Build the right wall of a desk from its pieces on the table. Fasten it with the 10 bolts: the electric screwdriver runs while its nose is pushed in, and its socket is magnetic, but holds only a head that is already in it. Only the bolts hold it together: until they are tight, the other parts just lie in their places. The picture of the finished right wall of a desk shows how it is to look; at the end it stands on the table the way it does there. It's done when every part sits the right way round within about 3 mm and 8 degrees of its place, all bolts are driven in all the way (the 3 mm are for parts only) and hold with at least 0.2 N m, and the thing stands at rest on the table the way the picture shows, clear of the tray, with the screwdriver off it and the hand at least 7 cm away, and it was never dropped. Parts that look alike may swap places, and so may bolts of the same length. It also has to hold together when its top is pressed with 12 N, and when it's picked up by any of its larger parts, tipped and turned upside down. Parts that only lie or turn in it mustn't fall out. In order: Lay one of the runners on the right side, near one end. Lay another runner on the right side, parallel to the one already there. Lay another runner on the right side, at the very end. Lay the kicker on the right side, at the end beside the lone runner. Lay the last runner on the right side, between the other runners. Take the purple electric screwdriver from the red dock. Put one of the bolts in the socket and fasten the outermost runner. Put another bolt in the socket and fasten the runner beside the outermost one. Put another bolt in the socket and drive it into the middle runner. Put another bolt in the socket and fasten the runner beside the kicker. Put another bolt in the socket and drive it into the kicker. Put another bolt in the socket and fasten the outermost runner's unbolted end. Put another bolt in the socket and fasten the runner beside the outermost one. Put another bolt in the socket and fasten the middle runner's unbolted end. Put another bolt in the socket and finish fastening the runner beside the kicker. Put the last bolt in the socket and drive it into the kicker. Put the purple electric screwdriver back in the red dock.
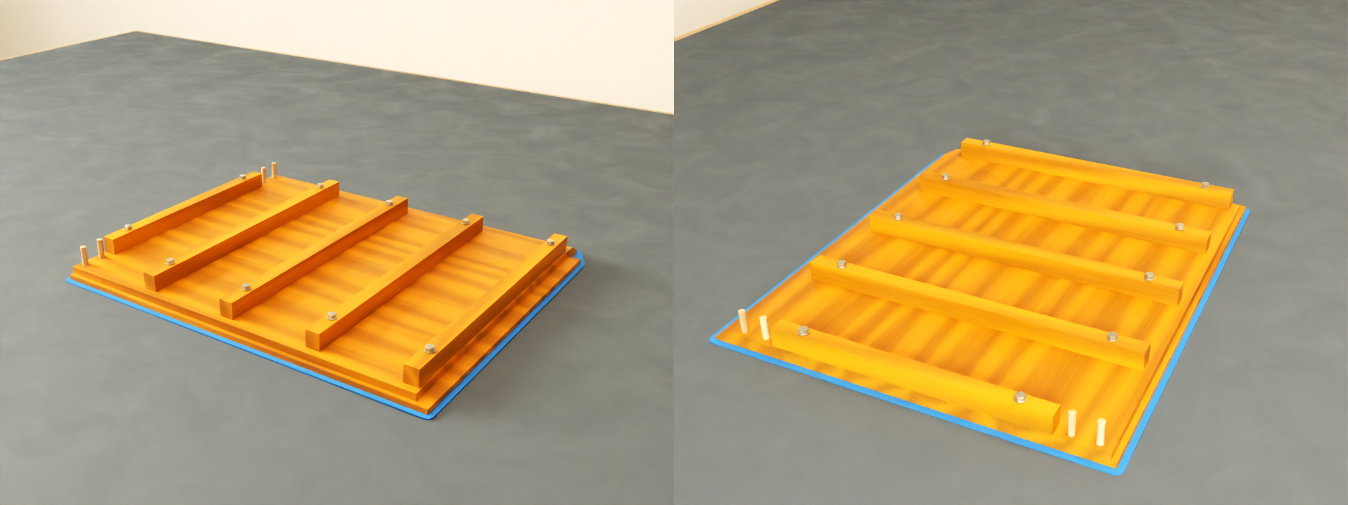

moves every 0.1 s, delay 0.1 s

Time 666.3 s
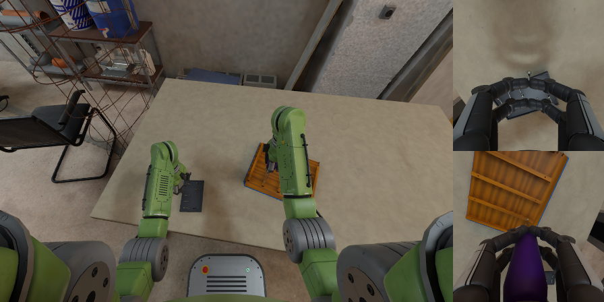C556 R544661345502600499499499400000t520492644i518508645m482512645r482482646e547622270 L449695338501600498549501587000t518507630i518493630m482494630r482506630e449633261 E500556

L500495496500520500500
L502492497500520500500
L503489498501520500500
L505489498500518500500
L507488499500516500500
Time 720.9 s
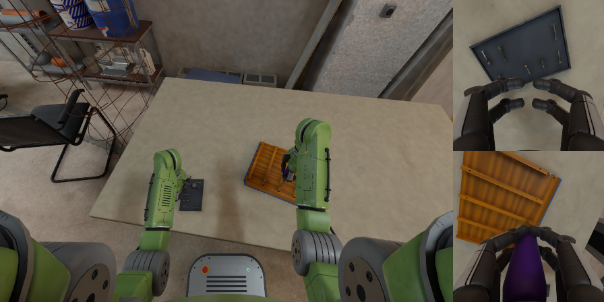C556 R561666338500600499500499400000t520493643i518507644m482512645r482482646e551622263 L449697332499600501460500408011t518514630i518486630m482486630r482514630e450638255 E500556

hold
R500504499
hold
hold
hold
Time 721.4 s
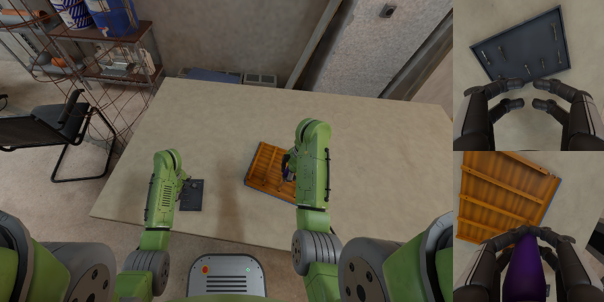C556 R561666338500600499500499400000t520493643i518507644m482512645r482482646e551623263 L449697332499600501460500408011t518514630i518486630m482486630r482514630e450638255 E500556

R500504498
hold
hold
hold
hold
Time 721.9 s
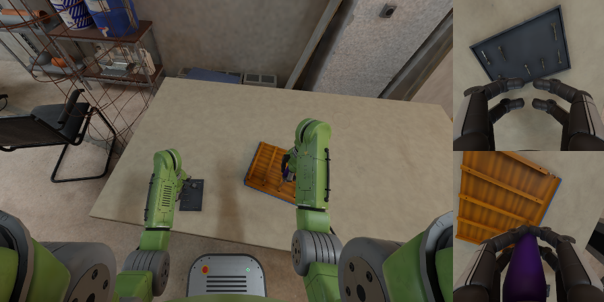C556 R561667338500600499500499400000t520493643i518507644m482512645r482482646e551623263 L449697332499600501460500408011t518514630i518486630m482486630r482514630e450638255 E500556

hold
hold
R500504498
hold
hold
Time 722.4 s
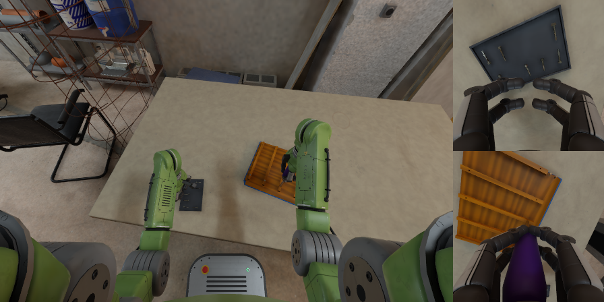C556 R561667338500600499500499400000t520493643i518507644m482512645r482482646e551623263 L449697332499600501460500408011t518514630i518486630m482486630r482514630e450638255 E500556

R500504499
hold
hold
hold
hold
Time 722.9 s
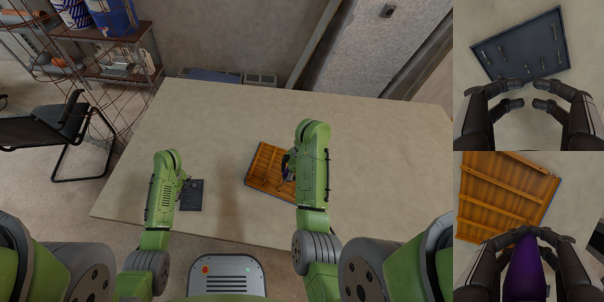C556 R561667338500600499500499400000t520493643i518507644m482512645r482482646e551623263 L449697332499600501460500408011t518514630i518486630m482486630r482514630e450638255 E500556

R500504498
hold
hold
hold
hold
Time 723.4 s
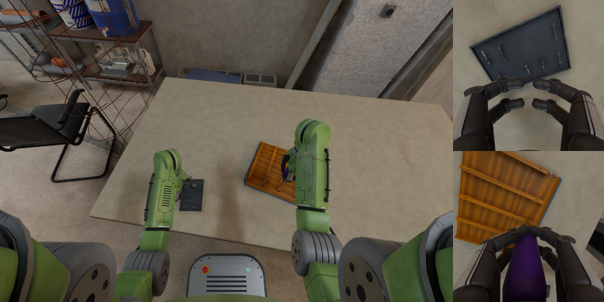C556 R561667338500600499500499400000t520493643i518507644m482512645r482482646e551623263 L449697332499600501460500408011t518514630i518486630m482486630r482514630e450638255 E500556

hold
hold
R500504498
hold
hold
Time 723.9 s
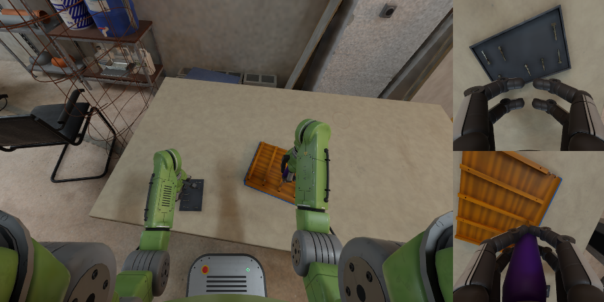C556 R561667338500600499500499400000t520493643i518507644m482512645r482482646e551623263 L449697332499600501460500408011t518514630i518486630m482486630r482514630e450638255 E500556

R501504499
hold
hold
Re500512501
Le500500500
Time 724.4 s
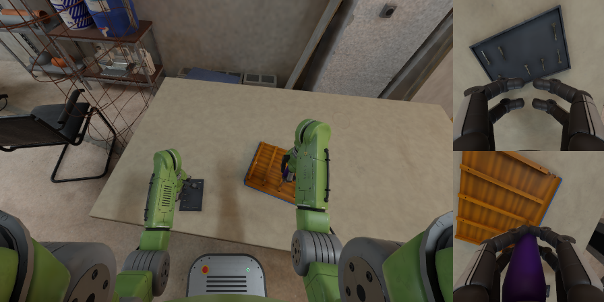C556 R561667338500600499500499400000t520493643i518507644m482512645r482482646e551623263 L449697332499600501460500408011t518514630i518486630m482486630r482514630e450638255 E500556

hold
hold
hold
hold
hold
hold
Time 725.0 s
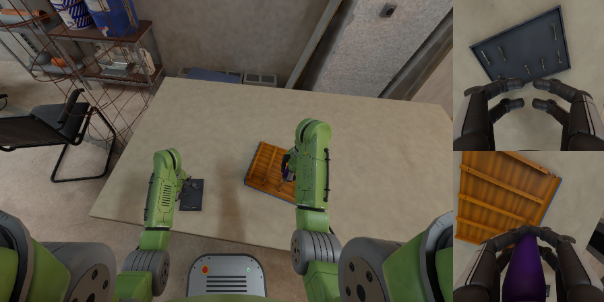C556 R561667338499600499500499400000t520493643i518507644m482512645r482482646e551624264 L449696332499600501460500408011t518514630i518486630m482486630r482514630e450638255 E500556

hold
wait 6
R501502498
R501498498
R501493499
R501487499
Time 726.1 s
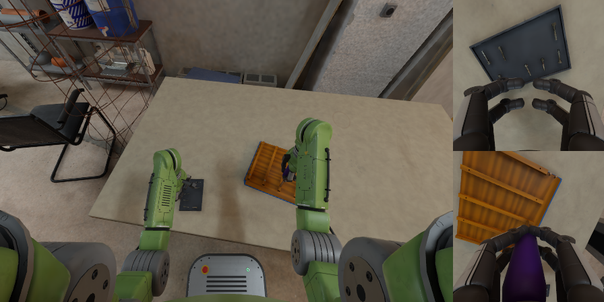C556 R561665338499600499500499400000t520493643i518507644m482512645r482482646e551624263 L449696332499600501460500408011t518514630i518486630m482486630r482514630e450637255 E500556

R501484499
R500487499
hold
hold
hold
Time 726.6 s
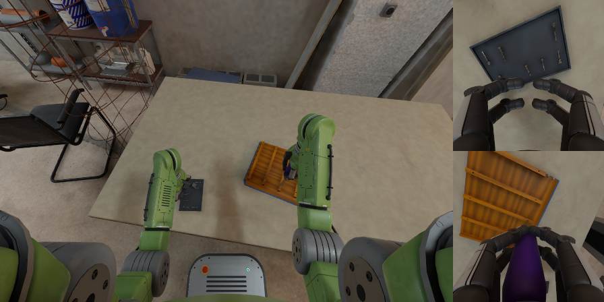C556 R561662338500600498500498400000t520493643i518507644m482512645r482482646e551621264 L449696332499600501460500408011t518514630i518486630m482486630r482514630e449637255 E500556

hold
hold
hold
hold
hold
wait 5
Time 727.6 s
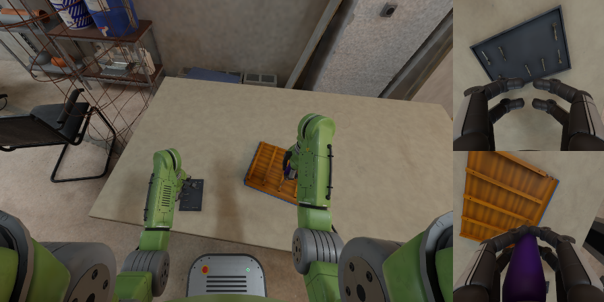C556 R561662338500600498500498400000t520493643i518507644m482512645r482482646e551621264 L449696332499600501460500408011t518514630i518486630m482486630r482514630e449637255 E500556

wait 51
L500500499
L501502499
L501503498
L501504498
L501506498
L501508498500501500500
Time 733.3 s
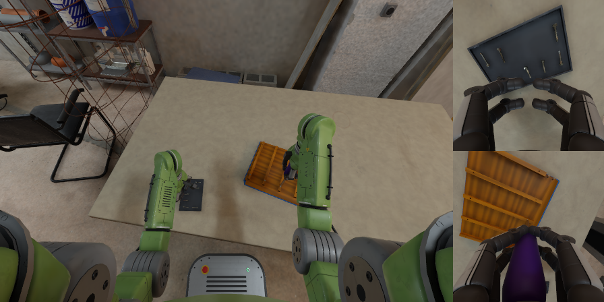C556 R561662338500600498500498400000t520493643i518507644m482512645r482482646e551621263 L449698331499600501460500408011t518514630i518486630m482486630r482514630e449638254 E500556

L501509498
L501509499
L500508499
L500505499
L500504499
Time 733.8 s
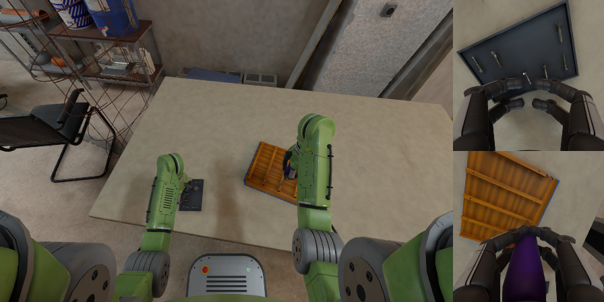C556 R561662338500600498500498400000t520493643i518507644m482512645r482482646e551621263 L449702331499600500459500409011t518514630i518486630m482486630r482514630e449639254 E500556

L500503499
L500502499
Lt500499501
L499502498t500495501i500504501m500505500r500495500
hold
Lt500496501i500504501m500505500r500495500
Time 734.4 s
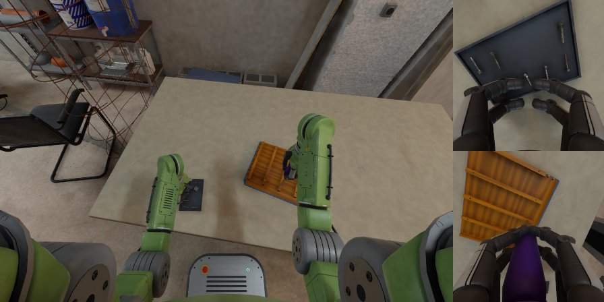C556 R561662338500600498500498400000t520493643i518507644m482512645r482482646e551621264 L450703331499600501459500409009t518512630i518487630m482487630r482513630e449639254 E500556

L500502499t500497501i500504501m500505500r500495500
Li500504501m500505500r500495500
Lt500497501i500504501
Lt500501500i500501500m500501499r500499499
Lt500499499i500503498m500504497r500496497e500506498
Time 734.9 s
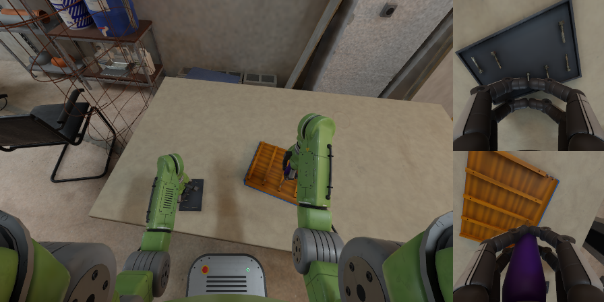C556 R561662338500600498500498400000t520493643i518507644m482512645r482482646e550621264 L450703332499600501459500409000t518507630i518493630m482493631r482507631e449639255 E500556

Lt500499498i500504497m500505496r500495496
Lt500498499
Lm500505498
Li500504499r500495498
hold
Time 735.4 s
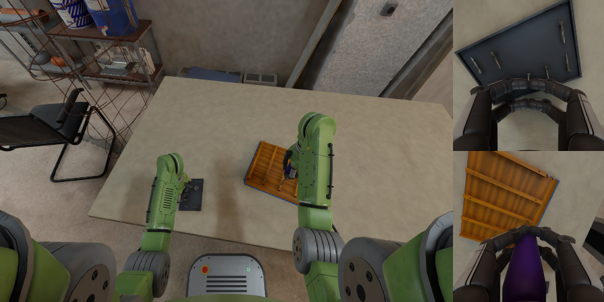C556 R561660338500600498500498400000t520493643i518507644m482512645r482482646e551620264 L450702331499600501459500409000t518507629i518493629m482494630r482506630e449639254 E500556

hold
hold
hold
hold
hold
hold
hold
hold
hold
Lm500505497
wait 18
R500495499 L499499498
R499488499 L499493498
R499485499e500486501 L500486498500502500500
L500480499501505500500e500496500
L499478499501510500500t500497499
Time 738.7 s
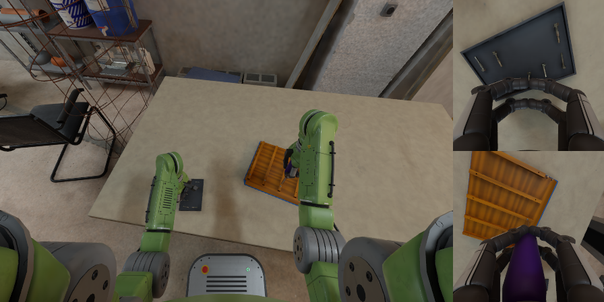C556 R561658338500600498500498400000t520493643i518507644m482512645r482482646e551620264 L450700331499600501457500410000t518507630i518494630m482494630r482506630e450640254 E500556

R500500498 L499479499500515500500
L499481500500524500500
L500491500499537501500
L500498499499547501500i500504497
L500500499500551500500
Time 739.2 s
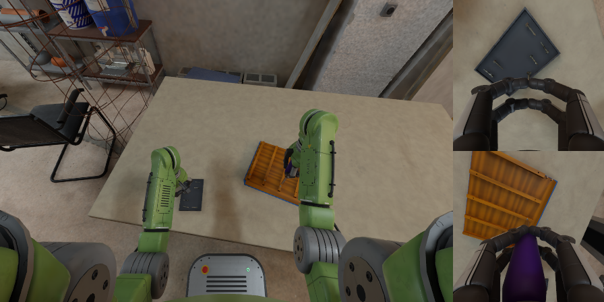C556 R561657338500600498500498400000t520493643i518507644m482512645r482482646e551618264 L449691331499600501422500437000t518506630i518493630m482494630r482506630e449637254 E500556

L499500499500552499500
L499500499500552500500
L500500499500552500500
L500499499500552500500
L500499498500552500500
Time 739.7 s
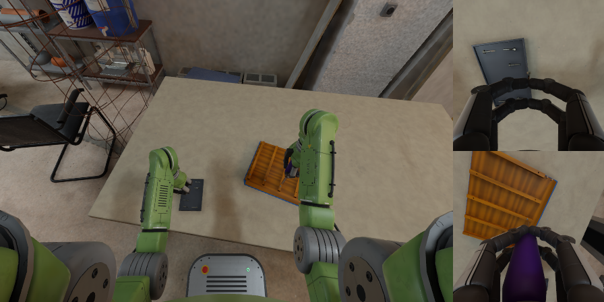C556 R561657338500600498500498400000t520493643i518507644m482512645r482482646e551618264 L448691332501600501403500526000t518506630i518493630m482494630r482506630e449635253 E500556

L500500498500552500500
L500500499501551500500e500491502
L499500499500552500500
L499500499500552500500
L500500499500552500500
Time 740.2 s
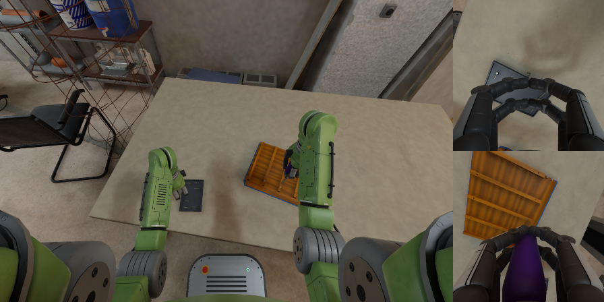C556 R561659338500600498500498400000t520493643i518507644m482512645r482482646e551619264 L448693332501600499464501593000t518506630i518493630m482494630r482506630e449633254 E500556

L500499499501552500500i500505497
L500499500501552500500t500498499
L500499499500546500500
L500498498500534500500
L500495497500524500500
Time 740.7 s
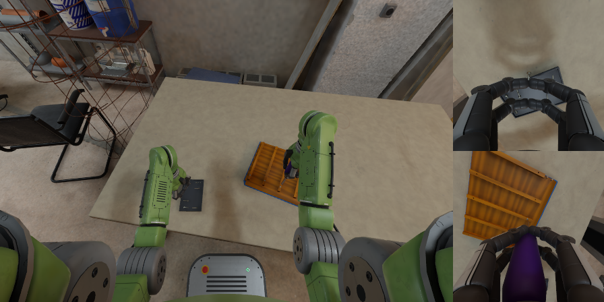C556 R561659338500600498500498400000t520493643i518507644m482512645r482482646e551619264 L449693333501600499549501587000t518506630i518493630m482494630r482506630e449630256 E500556

L501493496500520500500
L502491497500519500500
L504490498500519500500
L506489499500518500500
L507488501501517500500
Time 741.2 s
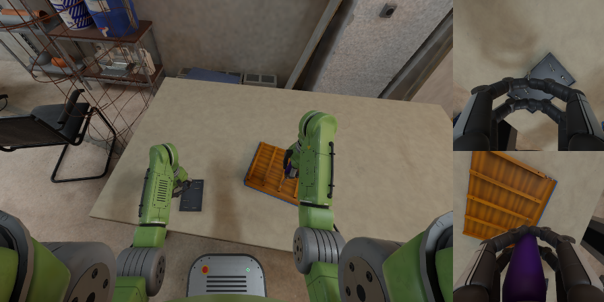C556 R561659338500600498500498400000t520493643i518507644m482512645r482482646e551619264 L450689332500600499577501564000t518506630i518493630m482494630r482506630e449628255 E500556

L509488502502514501500
L511489504504511503500
L514492504507507504500
L515494505511503506500
R496496501 L517497505514501507500
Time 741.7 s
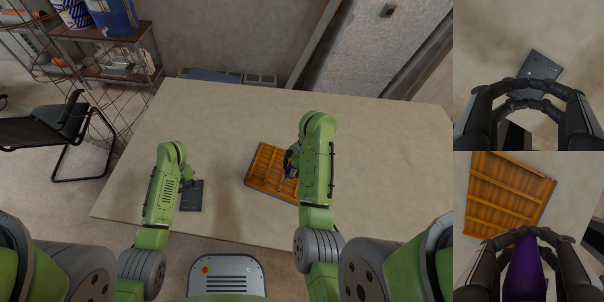C556 R561659338500600498500498400000t520493643i518507644m482512645r482482646e551619264 L456684334495600507588501547000t518506630i518493630m482494630r482506630e450626254 E500556

R487494506499499499500 L518500506515500508500
R478491511 L518501507515500508500
R472487514499498499500 L518503507515500507500
R470485516499497500500 L519505507516500507500
R469484517499497500500 L520505506516500507500
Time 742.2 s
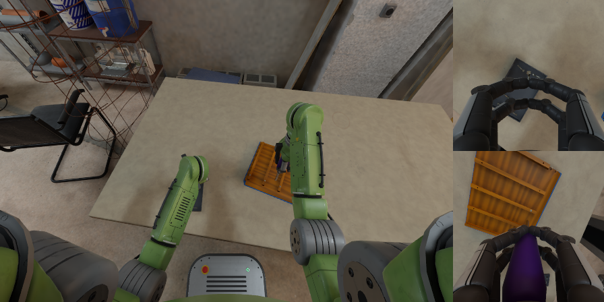C556 R552655343501600496502496400000t520493643i518507644m482512645r482482646e549616268 L465684339481593532588501547000t518506630i518493630m482494630r482506630e449630247 E500556

R468483517499498499500 L519504507516500508500
R467483516499498499500 L517504508515500508500
R466484514499498500500 L515504508515500508500
R464486511499498500500 L515504507516501507500
R462488508e486486514 L514504506516501507500
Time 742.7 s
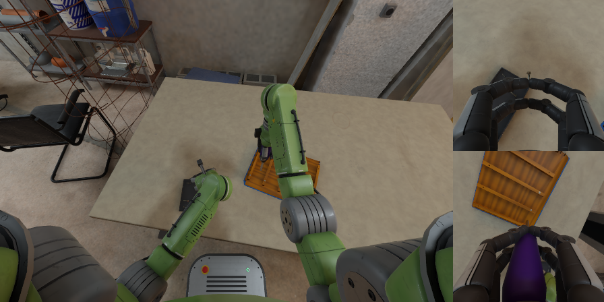C556 R534648351503600493506493400000t520493643i518507644m482512645r482482646e544609280 L474686344469577556588501547000t518506630i518493630m482494630r482506630e449634245 E500556

R462489506500498500500 L513503507515500508500
R462489505e485487511 L512502507515500508500
R462490502 L511503506516500508500
R461491499e484488507 L509503506516501508500
R460493497 L507502506515501508500
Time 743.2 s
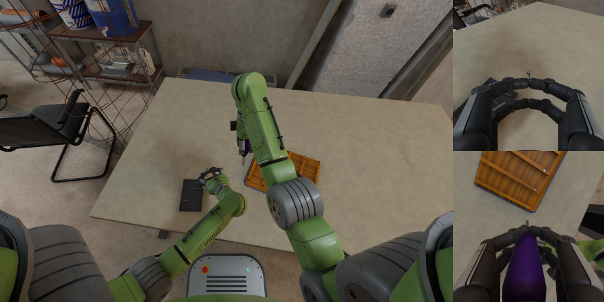C556 R515643354504600493508492401000t520494643i518507644m482512645r482482646e536602286 L481687348460553575588501547000t518506630i518494630m482494630r482506630e451637248 E500556

R460494496500500500500e483490506 L506502505515500508500
R461495496e483488506 L504502504515500508500
R463496498 L502502504515500508500
R465497500 L501501503515500507500
R468499501e484497508 L500500502513500507500
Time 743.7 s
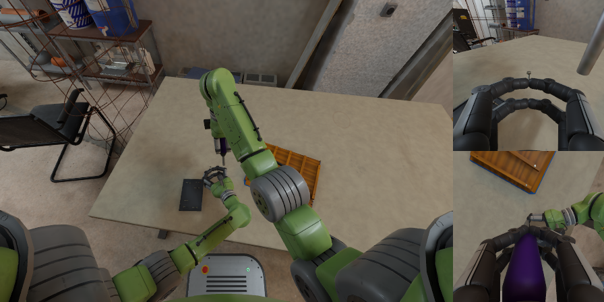C556 R494641354504600492508492401000t520494643i518507644m482512645r482482646e527596289 L483686352454525585588501547000t518506630i518494630m482494630r482506630e456640252 E500556

R473503501 L499501501510500506500e508502507
R480506499 L499500501507500504500
R488507499 L500499500504501502500
R495506499 L500499499502501501500
R499502499
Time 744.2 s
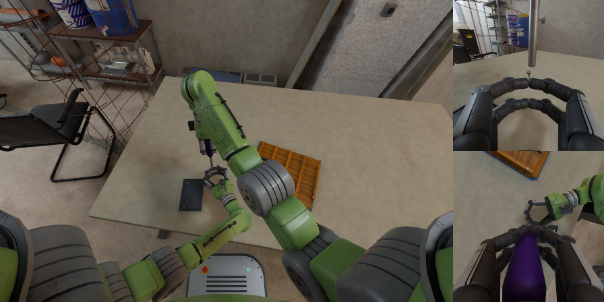C556 R483644354504600492508492401000t520494643i518507644m482512645r482482646e520596292 L483685352454509588588501547000t518506630i518494630m482494630r482506630e460641254 E500556

hold
hold
hold
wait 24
L501499499500503500500
L501498499500507500500
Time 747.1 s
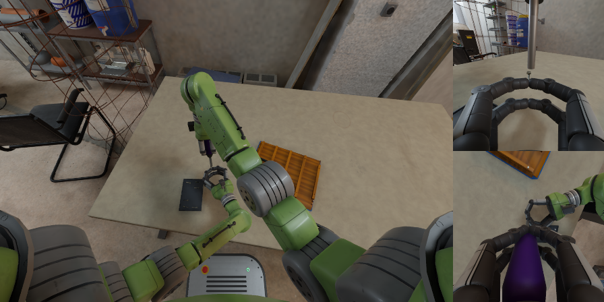C556 R483644354504600492508492401000t520494643i518507644m482512645r482482646e520597292 L483685352454509588589501546000t518506630i518494630m482494630r482506630e460641254 E500556

L501498498500510500500
L501497498501511500500
L501497498501508500500
L500497498
L500497499
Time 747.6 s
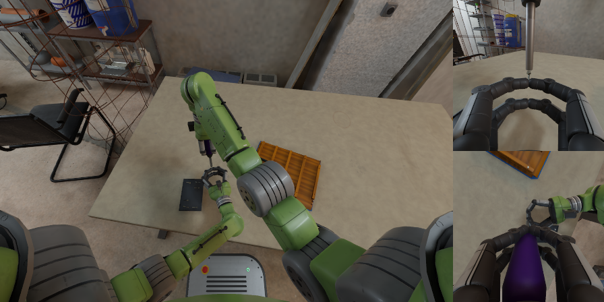C556 R483644354504600492508492401000t520494643i518507644m482512645r482482646e520597292 L484685352467509594594501533000t518506630i518494630m482494630r482506630e453641249 E500556

L500497499
hold
hold
L501498499
hold
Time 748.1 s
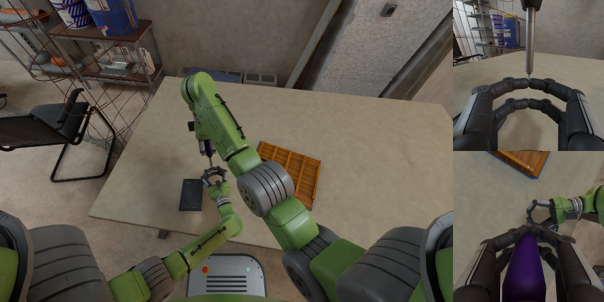C556 R483644354504600492508492401000t520494643i518507644m482512645r482482646e520597292 L484684352468509594595501532000t518506630i518494630m482494630r482506630e452641248 E500556

hold
L500499499
hold
hold
hold
